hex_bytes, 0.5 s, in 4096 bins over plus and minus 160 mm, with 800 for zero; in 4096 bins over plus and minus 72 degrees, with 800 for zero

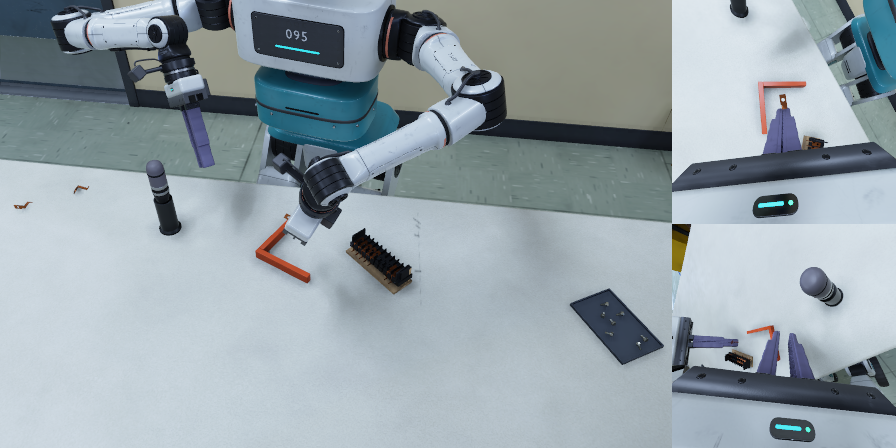R -265 794 986, 24 83 -50, -46 55 70, 17. L -67 853 848, -21 86 46, 49 -31 82, 0. Base. Camera 961, 0 70 71, 100 0 0

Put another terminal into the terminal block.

B31CDF6986E87BB699E3E5A78C47B98536C8C91FF9800800800
